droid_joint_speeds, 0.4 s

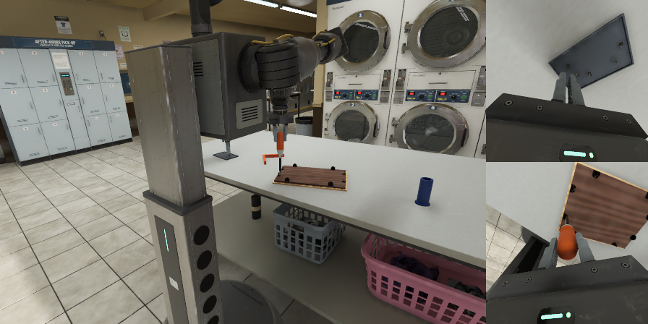R joints 101 0 -111 101 -68 7 -39, 454 -10 199, 0 0 -100, 76 -64 0, 34. L joints 73 46 -96 71 -69 -5 61, 548 428 45, 1 -1 -100, 81 59 0, 6. Torso joints 778. Base. Camera -520 -654 492, 70 63 -32, 66 -75 -5

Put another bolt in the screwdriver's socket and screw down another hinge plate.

[-0.05, -0.01, -0.03, -0.03, 0.02, -0.04, -0.02, 0.78, -0.07, -0.07, -0.02, -0.13, 0.06, -0.01, -0.03, 0.93, 0.000, 0.000, 0.000, 0.000]
